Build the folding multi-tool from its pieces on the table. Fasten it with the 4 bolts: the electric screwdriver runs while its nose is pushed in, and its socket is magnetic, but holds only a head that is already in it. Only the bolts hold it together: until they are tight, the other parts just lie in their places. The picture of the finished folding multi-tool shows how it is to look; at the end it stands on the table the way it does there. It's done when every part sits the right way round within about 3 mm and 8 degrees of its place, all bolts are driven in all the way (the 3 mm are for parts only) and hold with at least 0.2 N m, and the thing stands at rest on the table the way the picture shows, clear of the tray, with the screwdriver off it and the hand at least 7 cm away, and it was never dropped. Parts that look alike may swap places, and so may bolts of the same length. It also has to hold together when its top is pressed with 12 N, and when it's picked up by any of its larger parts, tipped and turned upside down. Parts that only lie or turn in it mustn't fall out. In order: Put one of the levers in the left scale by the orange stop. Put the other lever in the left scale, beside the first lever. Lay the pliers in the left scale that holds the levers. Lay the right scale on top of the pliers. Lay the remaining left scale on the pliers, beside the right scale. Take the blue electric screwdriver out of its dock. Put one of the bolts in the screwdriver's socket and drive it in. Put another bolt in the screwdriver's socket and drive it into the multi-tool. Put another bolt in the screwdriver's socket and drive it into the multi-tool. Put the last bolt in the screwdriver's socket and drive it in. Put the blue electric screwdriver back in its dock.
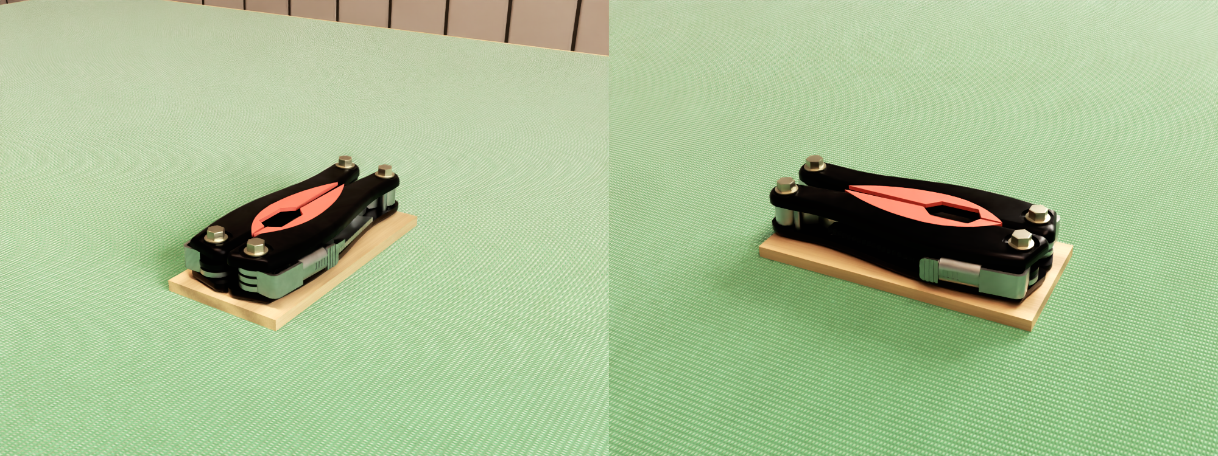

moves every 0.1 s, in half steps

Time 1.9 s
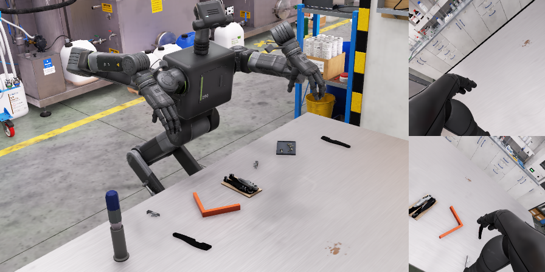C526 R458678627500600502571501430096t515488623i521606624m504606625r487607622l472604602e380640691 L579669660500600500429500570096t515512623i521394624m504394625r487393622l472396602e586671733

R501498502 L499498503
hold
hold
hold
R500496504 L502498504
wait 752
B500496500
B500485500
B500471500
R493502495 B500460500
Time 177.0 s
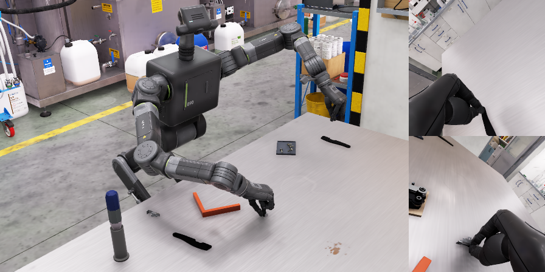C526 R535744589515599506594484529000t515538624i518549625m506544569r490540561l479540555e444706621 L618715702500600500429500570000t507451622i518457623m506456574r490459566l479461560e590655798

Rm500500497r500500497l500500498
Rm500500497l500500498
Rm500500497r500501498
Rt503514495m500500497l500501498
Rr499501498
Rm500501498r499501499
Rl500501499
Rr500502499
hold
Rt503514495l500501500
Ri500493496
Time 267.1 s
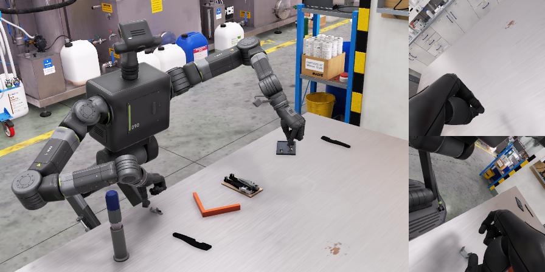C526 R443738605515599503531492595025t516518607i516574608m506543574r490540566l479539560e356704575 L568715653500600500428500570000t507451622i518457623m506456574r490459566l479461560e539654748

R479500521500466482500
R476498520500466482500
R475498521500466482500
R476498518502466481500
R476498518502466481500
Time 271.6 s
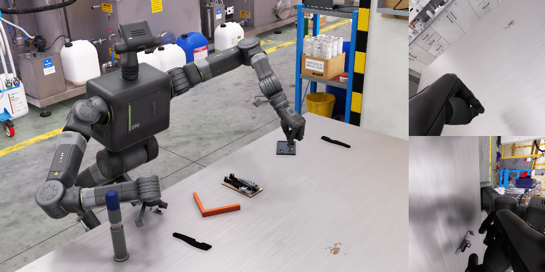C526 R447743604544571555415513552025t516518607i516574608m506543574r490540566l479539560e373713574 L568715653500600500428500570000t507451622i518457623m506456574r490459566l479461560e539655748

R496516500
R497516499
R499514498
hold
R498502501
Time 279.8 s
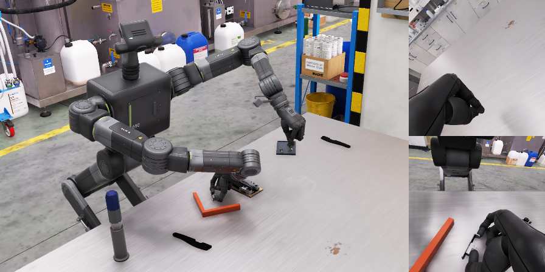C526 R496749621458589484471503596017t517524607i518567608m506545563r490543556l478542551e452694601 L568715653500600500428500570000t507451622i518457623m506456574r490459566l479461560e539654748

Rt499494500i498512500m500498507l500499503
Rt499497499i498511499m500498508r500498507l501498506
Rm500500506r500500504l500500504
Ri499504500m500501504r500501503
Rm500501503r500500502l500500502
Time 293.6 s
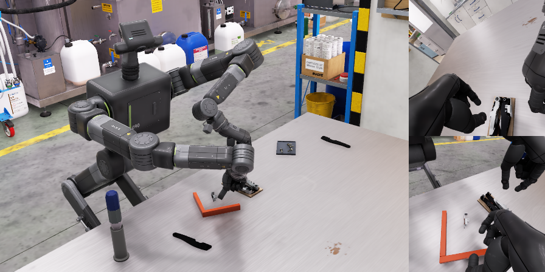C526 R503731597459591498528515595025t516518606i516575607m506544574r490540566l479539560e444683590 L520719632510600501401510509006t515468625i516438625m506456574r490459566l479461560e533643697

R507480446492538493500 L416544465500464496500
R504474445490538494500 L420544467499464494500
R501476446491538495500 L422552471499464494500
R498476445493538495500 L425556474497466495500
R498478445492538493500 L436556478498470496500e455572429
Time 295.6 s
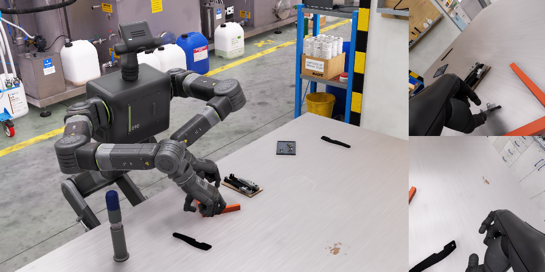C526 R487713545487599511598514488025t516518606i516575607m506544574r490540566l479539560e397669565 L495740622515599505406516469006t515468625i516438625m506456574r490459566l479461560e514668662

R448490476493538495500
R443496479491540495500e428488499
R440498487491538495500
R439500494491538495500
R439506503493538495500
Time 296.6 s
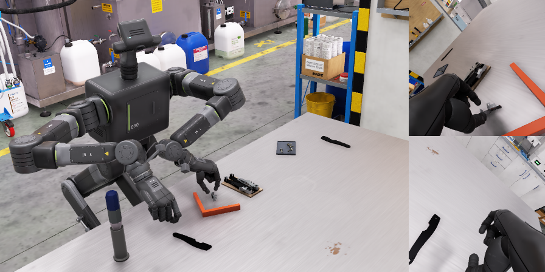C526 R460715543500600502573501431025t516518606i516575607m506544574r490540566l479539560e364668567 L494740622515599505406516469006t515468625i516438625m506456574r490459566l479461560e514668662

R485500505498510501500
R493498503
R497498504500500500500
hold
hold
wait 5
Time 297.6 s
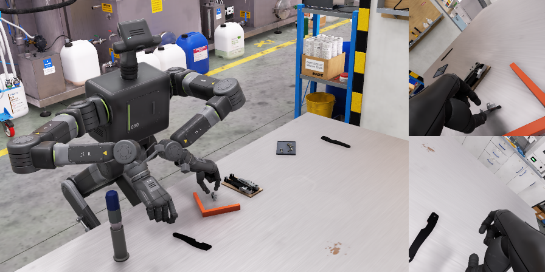C526 R458715543500600502571501430025t516518606i516575607m506544574r490540566l479539560e362669568 L495740622515599505406516469006t515468625i516438625m506456574r490459566l479461560e514668662

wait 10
L500502500e502514499
L499508498498498501500
L500514500498496501500e504532498
Re500492500 L500516500
L499516503500498500500e499532498
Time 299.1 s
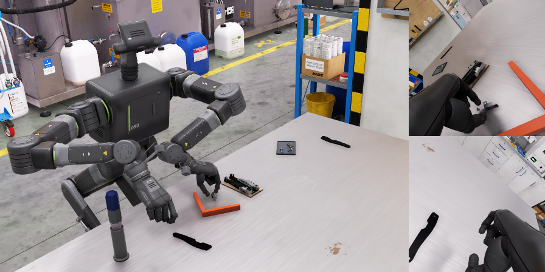C526 R458715543500600502571501430025t516518606i516575607m506544574r490540566l479539560e362669567 L495742621514599505407515467006t515468625i516438625m506456574r490459566l479461560e515673662

L498508501500498500500
hold
hold
L499500503t500498500i500501500
Lt499494500i500505500
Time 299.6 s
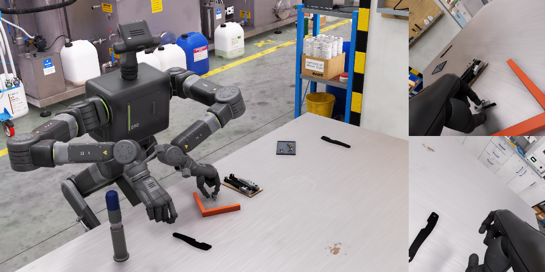C526 R458715543500600502571501430025t516518606i516575607m506544574r490540566l479539560e362667568 L494744621514599505407515466005t515468625i516439625m506456574r490459566l479461560e515675662

hold
Lt500494500i501505500
Lt500494500i501505500
Lt500494500i500505500
Li500505500
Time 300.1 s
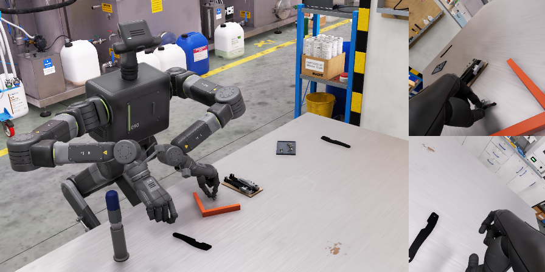C526 R458715543500600502571501430025t516518606i516575607m506544574r490540566l479539560e362667568 L494744621514599505407515466000t515460625i516445626m506456574r490459566l479461560e515675662

Lt501494498i501505498
Lt501490496i502510496m500500497r500500498l500500498
Lt502486494i503513494r500500497l501500497
Lt502485494i502510495m500500497
Lm500500497r500500497l501499497
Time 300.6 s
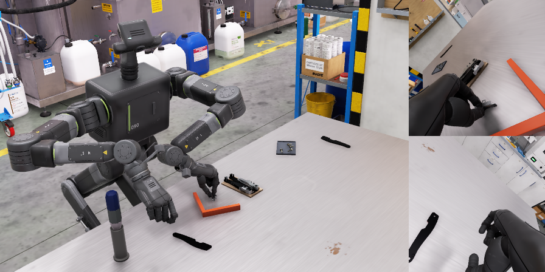C526 R458715543500600502571501430025t516518606i516575607m506544574r490540566l479539560e362667568 L494744621514599505407515466000t515458624i518447626m506456571r490459563l479461557e515675662

Lt502487495i501511495m500500497r500500497
Li501513495m500500497l500500498
Lt502489496m500500497r500500497l500500498
Lm500500497l500500498
Lm500500497r500499497l500500498
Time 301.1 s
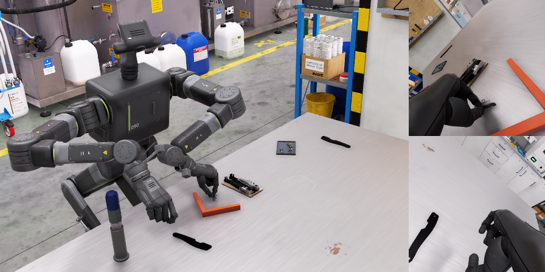C526 R458715543500600502571501430025t516518606i516575607m506544574r490540566l479539560e362667568 L494744621514599505407515466000t514457624i516446625m506456566r490460559l479460553e515675662

Lm500500497l500499498
Lm500500497
Lm500499498r499499498
Ll500499499
Lm500499499
Lt503489496r500499499
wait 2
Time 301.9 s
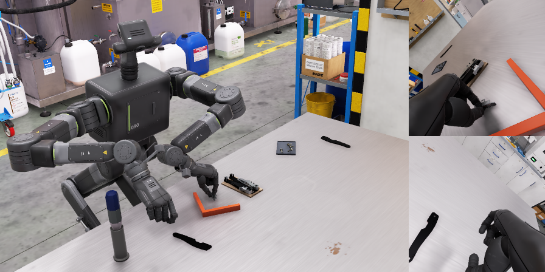C526 R458715543500600502571501430025t516518606i516575607m506544574r490540566l479539560e362667568 L494744621514599505407515466000t515458624i516446625m506455563r490458556l478458551e515675662

Lr500499500
hold
hold
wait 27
L501492502
L503484501
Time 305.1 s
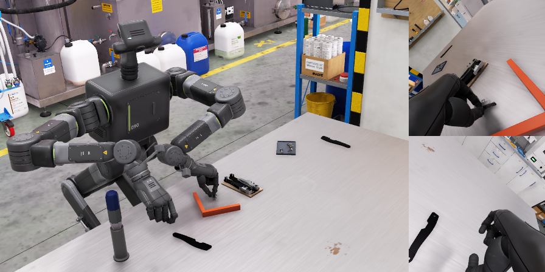C526 R458715543500600502571501430025t516518606i516575607m506544574r490540566l479539560e362667568 L494743621514599505407515466000t515458624i516446625m506455563r490457556l478458551e515675662

L504474503500504500500
L504470505499510498500
L509468505499518498500e510460511
L514468506498526501500
L520472508500534500500
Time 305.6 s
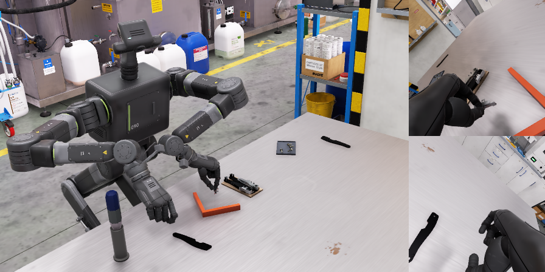C526 R458715543500600502571501430025t516518606i516575607m506544574r490540566l479539560e362667568 L497736621515599502403515480000t515458624i516447625m506455563r490457556l478458551e517668664

L520480508500538500500
L520484508499540498500e525466530
L520484510497540499500
L520484510497538499500
L520486508498538501500
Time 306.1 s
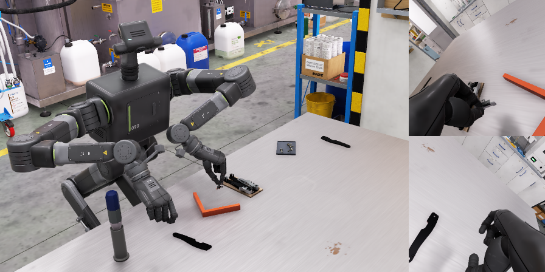C526 R458715543500600502571501430025t516518606i516575607m506544574r490540566l479539560e362668568 L502732623516599496402516514000t515458624i516447625m506455563r490457556l478458551e524660673

L521488507500540500500
L523488507499540498500e528474549
R501498502e502504499 L521488507497540499500
L520488508497540499500
L523492511498540501500
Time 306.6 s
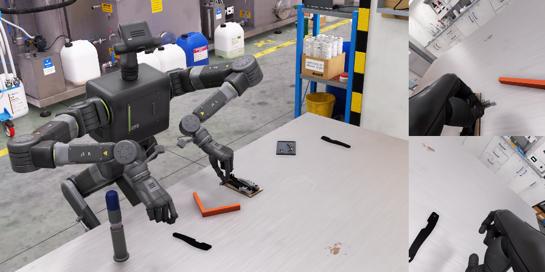C526 R458715543500600502571501430025t516518606i516575607m506544574r490540566l479539560e362668567 L507730624514598490414517547000t515458624i516447625m506455563r490457556l478458551e532655686

L525488510497540499500e528482568
L526490512497540499500
L525490510499540498500
L525494510500540500500
L527494509498540501500
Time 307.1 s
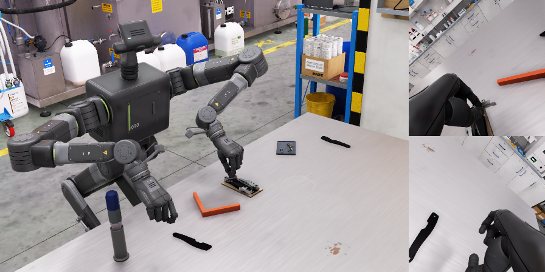C526 R458715543500600502571501430025t516518606i516575607m506544574r490540566l479539560e362668568 L513728625510598485435518574000t515458624i516447625m506455563r490457556l478458551e539652704

L528492511498540501500e518498578
L529492510497540499500
L527492509497540499500
L526494508497538499500
L525496510498540501500e508520563
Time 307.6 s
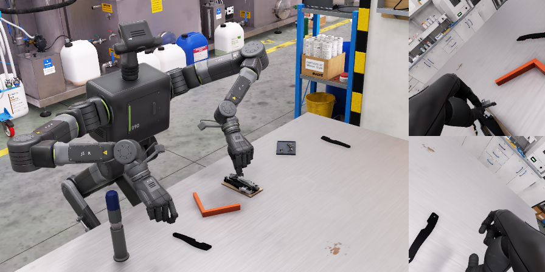C526 R458715543500600502571501430025t516518606i516575607m506544574r490540566l479539560e362668568 L520727627505598481465520592000t515458624i516447625m506455563r490457556l478458551e542653722

L527498509498540501500
L527500509498540501500e502514546
L524500508499540498500e500504531
Re502502499 L521502507500536500500e498496519
L519502507500534500500t503489496e495482504
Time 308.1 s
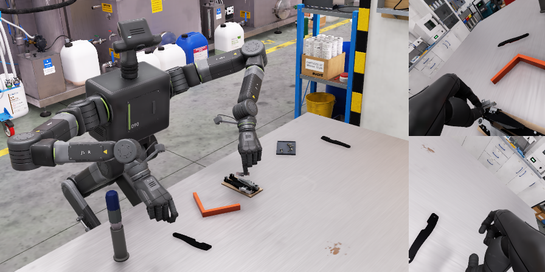C526 R458715543500600502571501430025t516519606i516575607m506544574r490540566l479539560e362667568 L525728629498598480497520598000t515458624i516447625m506455563r490457556l478458551e542655733

Re501508497 L519504507500530500500e494480496
L517496503496526497500
L514508506499524498500
L512496503497524499500
L515504508500530500500
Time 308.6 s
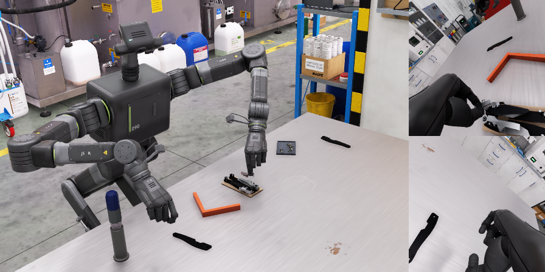C526 R459715543500600502571501430025t516519606i516575607m506544574r490540566l479539560e362668567 L529729629495598480519521596000t515458624i516447625m506455563r490457556l478458551e543658735

L520504508500536500500
L521506507498540501500
L521508507497542499500
L520514506497538499500
L517516503497532499500
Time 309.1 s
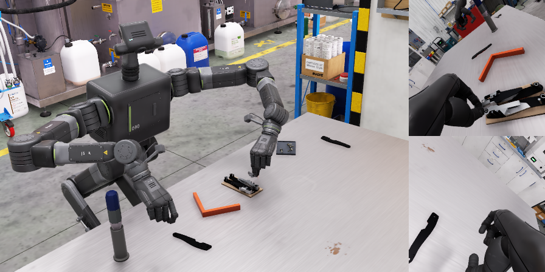C526 R459715543500600502571501430025t516518606i516575607m506544574r490540566l479539560e362668567 L535731631489598482549522584000t515458624i516447625m506455563r490457556l478458551e545674735

L510520502498522501500e502518477
L506520504500516500500t502489496
L504518503
L501514502
L501506502499500498500
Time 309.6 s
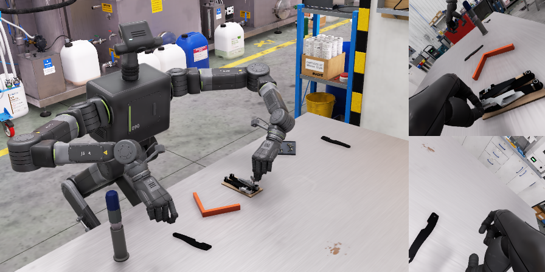C526 R459715543500600502571501430025t516519606i516575607m506544574r490540566l479539560e362668568 L536736631487598483557522579000t515458624i516447625m506455563r490457556l478458551e545677731

hold
hold
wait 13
Li502513494
hold
hold
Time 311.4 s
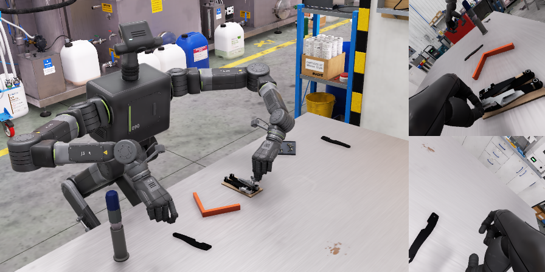C526 R459715543500600502571501430025t516518606i516575607m506544574r490540566l479539560e362668568 L536736631487598483557522579000t515458624i516447625m506455563r490457556l478458551e545677731

Li502512495
hold
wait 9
L498500501501504502500
L498500501501506502500
L498502501501508502500
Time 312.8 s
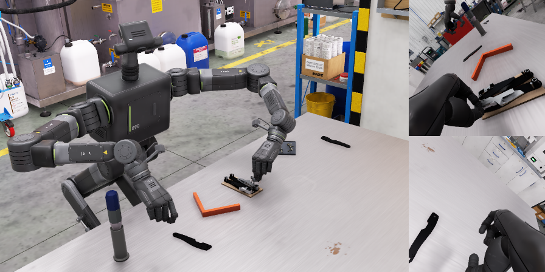C526 R459715543500600502571501430025t516518606i516575607m506544574r490540566l479539560e362668568 L536736631486598483559522578000t515458624i517447625m506455563r490457556l478458551e545678730

L498502501503506501500
L498500501503504501500
L499498503
hold
hold
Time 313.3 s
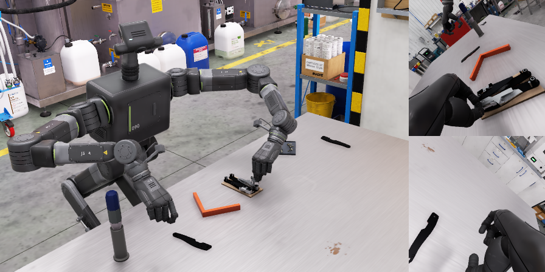C526 R459715543500600502571501430025t516519606i516575607m506544574r490540566l479539560e362668568 L536737631485598485561521576000t515458624i517447625m506455563r490457556l478458551e545678729

hold
L499498503
hold
L496500502
hold
L498500501
hold
L500498500
L500498500
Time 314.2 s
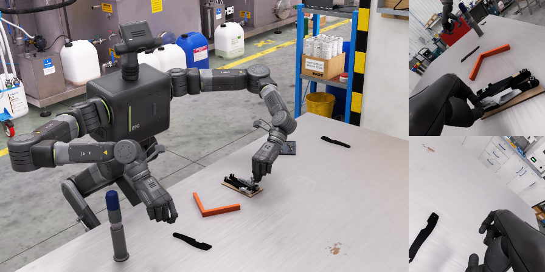C526 R459715543500600502571501430025t516518606i516575607m506544574r490540566l479539560e362668568 L536737631485598485561521576000t515458624i517447625m506455563r490457556l478458551e545678729

hold
L501500502
hold
L499498503
L499496503
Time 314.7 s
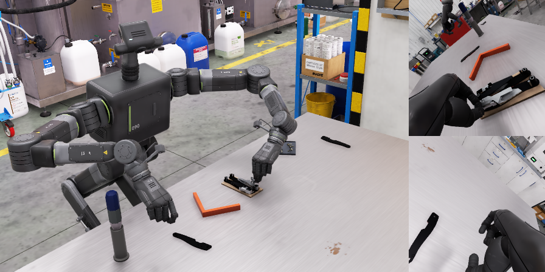C526 R459715543500600502571501430025t516518606i516575607m506544574r490540566l479539560e362668568 L536738631485598485561521576000t515458624i517447625m506455563r490457556l478458551e545679729

hold
hold
hold
hold
hold
hold
hold
Lt502488496
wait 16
Li502511496
hold
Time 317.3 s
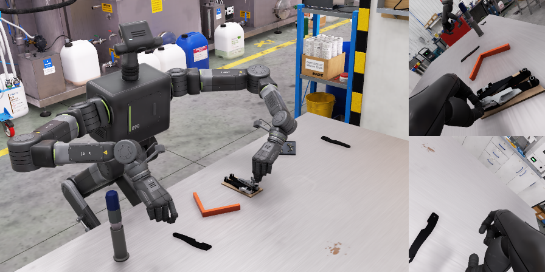C526 R459715543500600502571501430025t516518606i516575607m506544574r490540566l479539560e362668568 L536738631485598485561521576000t515458624i516447625m506455563r490457556l478458551e545678729

Lt503488495
Lt503488496i502512495
hold
hold
hold
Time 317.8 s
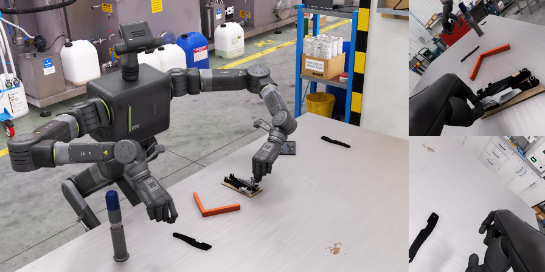C526 R459715543500600502571501430025t516518606i516575607m506544574r490540566l479539560e362668568 L536738631485598485561521576000t515458624i516447625m506455563r490457556l478458551e545678729

hold
hold
hold
L501498502
L499498503
hold
L496498502t502488495
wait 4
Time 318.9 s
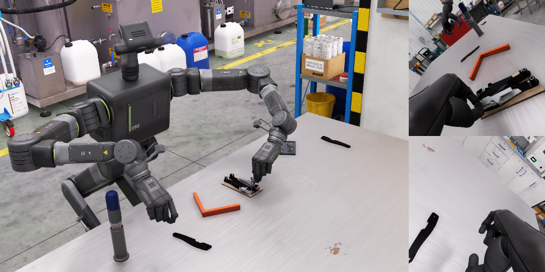C526 R459715543500600502571501430025t516518606i516575607m506544574r490540566l479539560e362668568 L536738631485598485561521577000t515458624i516447625m506455563r490457556l478458551e545679729

hold
hold
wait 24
L499500503
L499502503502498499500
L501506502504496500500
